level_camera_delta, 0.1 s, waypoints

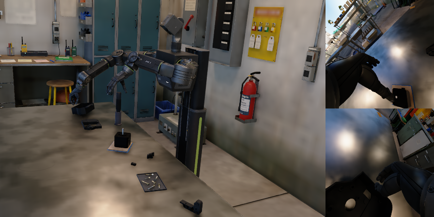R -578 636 2159, 18 98 -4, -97 18 14, 8, tips 14 35 100, 17 54 104, 3 57 104, -10 62 102, -23 64 92. L -220 408 1655, 0 100 0, 90 0 43, 81, tips 13 10 103, 18 -89 104, 3 -90 105, -11 -90 102, -24 -88 86. Base. Camera 699, 2 28 96, 100 -6 0

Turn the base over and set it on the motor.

R500499500500499500523t499482504i501507501m500504501r500500500l500500500 L500501500 B500499500
